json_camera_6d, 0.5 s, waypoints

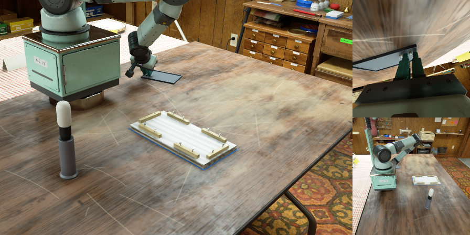R -119 -190 1731, 9 35 93, -92 -32 21, 11. Camera 655, 5 -89 -46
{"arm": {"position": [-0.119, -0.190, 1.731], "rotation": [-0.374, 0.879, -0.297, -0.923, -0.322, 0.210], "gripper": 0.011}}

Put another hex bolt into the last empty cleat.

{"arm": {"position": [-0.119, -0.188, 1.732], "rotation": [-0.374, 0.878, -0.297, -0.923, -0.322, 0.210], "gripper": 0.000}}
